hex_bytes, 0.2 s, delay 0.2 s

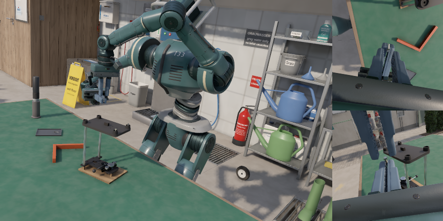R -226 352 1157, 54 0 -84, -84 0 -54, 2. L -224 317 1155, 0 100 -1, -85 -1 -53, 16. Base. Camera 1348, 4 30 95, 99 -13 0

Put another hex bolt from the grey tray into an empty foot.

800800800800800800F317F9802829800800800DAB800800800
